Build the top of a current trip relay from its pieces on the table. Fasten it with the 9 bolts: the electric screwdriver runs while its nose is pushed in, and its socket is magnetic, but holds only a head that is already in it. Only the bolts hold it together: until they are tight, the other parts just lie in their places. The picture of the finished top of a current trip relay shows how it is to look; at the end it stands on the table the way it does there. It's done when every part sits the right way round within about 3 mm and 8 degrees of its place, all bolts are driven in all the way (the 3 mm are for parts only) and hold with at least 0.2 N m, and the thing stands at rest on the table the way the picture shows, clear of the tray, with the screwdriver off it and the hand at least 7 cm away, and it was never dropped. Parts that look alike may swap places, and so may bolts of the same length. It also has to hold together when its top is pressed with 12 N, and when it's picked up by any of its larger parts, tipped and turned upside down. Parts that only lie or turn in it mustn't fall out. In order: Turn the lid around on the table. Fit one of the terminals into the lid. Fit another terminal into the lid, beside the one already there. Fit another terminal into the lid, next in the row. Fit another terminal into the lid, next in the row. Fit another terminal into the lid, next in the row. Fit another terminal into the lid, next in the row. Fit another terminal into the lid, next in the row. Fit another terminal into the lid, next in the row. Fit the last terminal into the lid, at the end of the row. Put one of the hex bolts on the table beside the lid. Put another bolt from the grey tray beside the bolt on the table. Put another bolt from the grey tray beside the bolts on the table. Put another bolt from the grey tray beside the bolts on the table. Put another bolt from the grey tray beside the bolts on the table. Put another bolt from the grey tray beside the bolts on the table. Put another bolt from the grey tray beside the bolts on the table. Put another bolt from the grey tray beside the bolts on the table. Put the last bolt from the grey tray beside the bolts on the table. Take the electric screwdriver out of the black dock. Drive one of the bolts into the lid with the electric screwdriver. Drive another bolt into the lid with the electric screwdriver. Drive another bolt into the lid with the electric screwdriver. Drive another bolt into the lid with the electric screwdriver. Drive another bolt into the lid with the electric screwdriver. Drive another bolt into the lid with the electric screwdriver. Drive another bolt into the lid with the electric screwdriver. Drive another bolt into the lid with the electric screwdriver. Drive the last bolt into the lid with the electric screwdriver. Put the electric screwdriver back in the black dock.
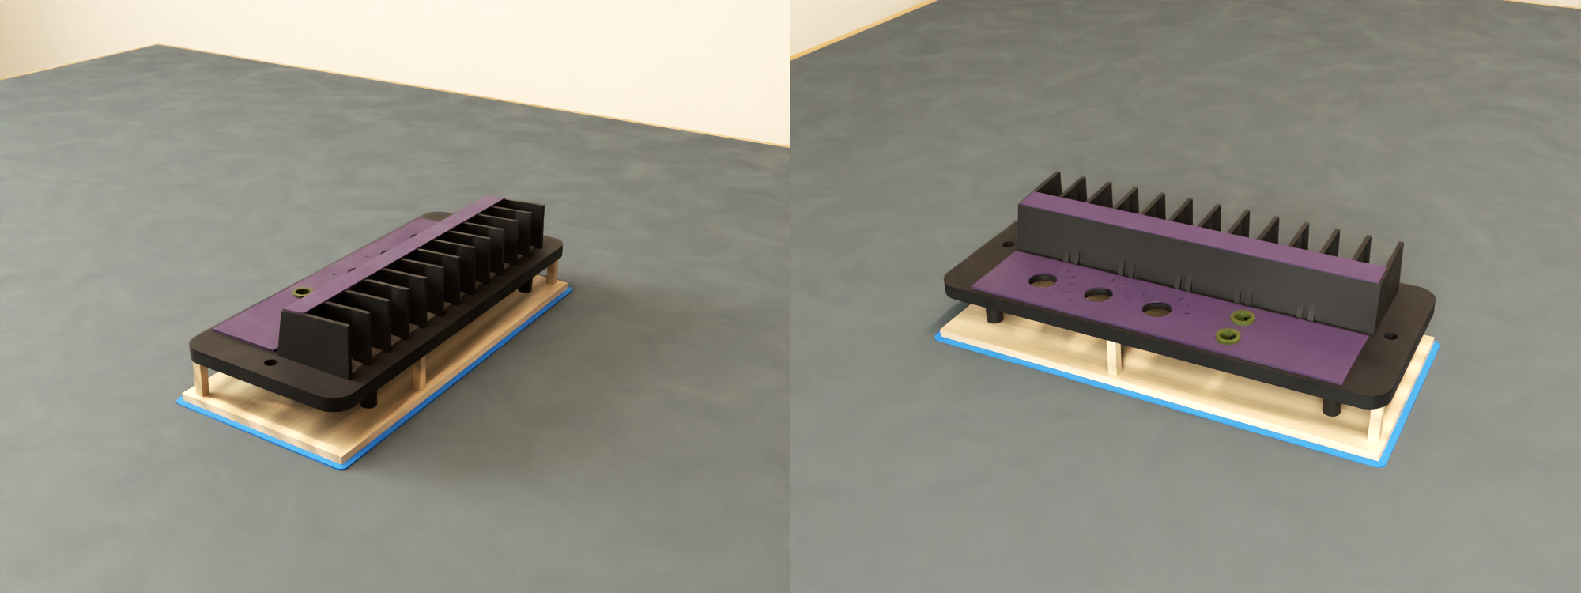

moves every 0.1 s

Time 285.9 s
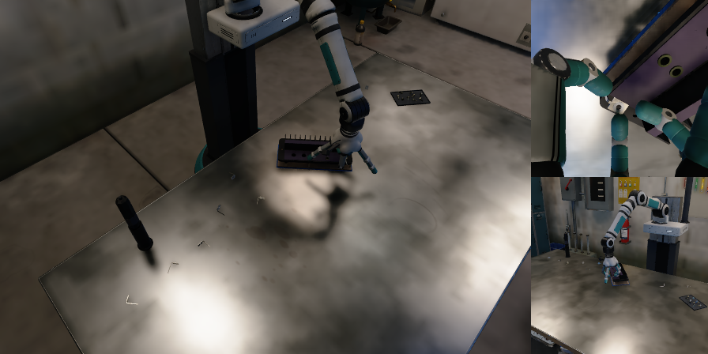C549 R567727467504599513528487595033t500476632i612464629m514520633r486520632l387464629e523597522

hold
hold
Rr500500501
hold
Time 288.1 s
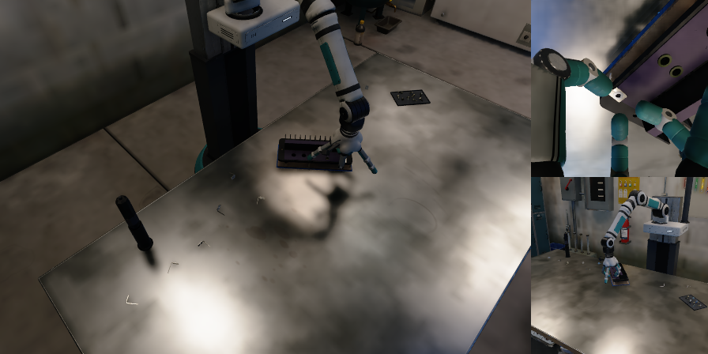C549 R567727467504599513528487595033t500476632i612464629m514520633r486520632l387464629e523597522

hold
Rr500500501
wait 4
R499498501
R499497501
R499495500
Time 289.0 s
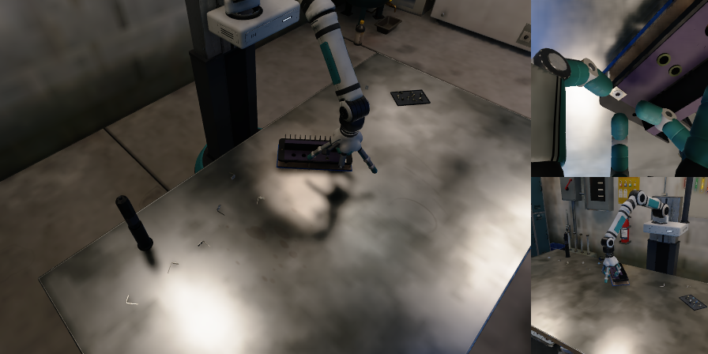C549 R567726467504599513528487595033t500476632i612464629m514520633r486520633l387464629e523596523

R499492501
R499488501
R499485501
R499484501
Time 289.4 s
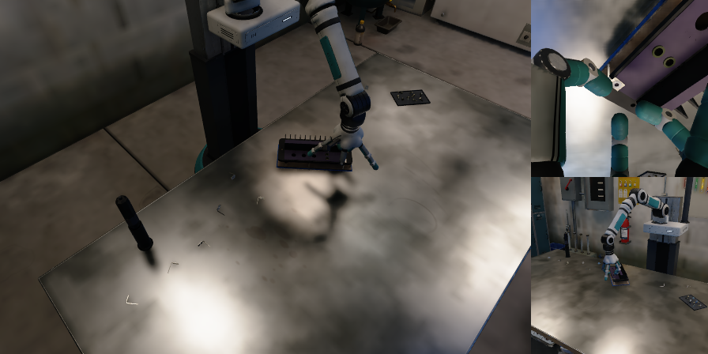C549 R567721467504599513528487595033t500476632i612464629m514520633r486520633l387464629e522593524

R499484502
R500484502
R499485501
R497487501
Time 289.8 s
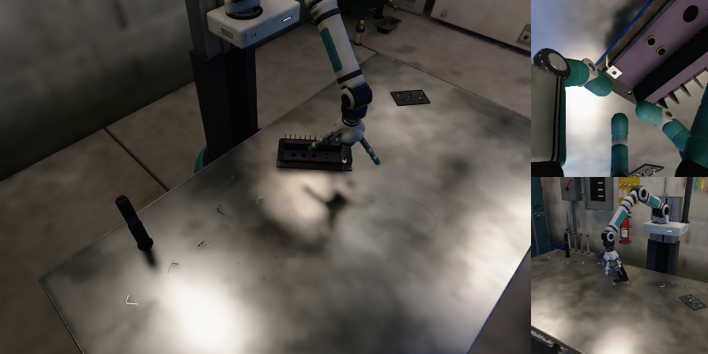C549 R567715467504599513528487595033t500476632i612464629m514520633r486520633l387464629e521589525

R492490503
R487492504
R481495505500499500500
R476498507
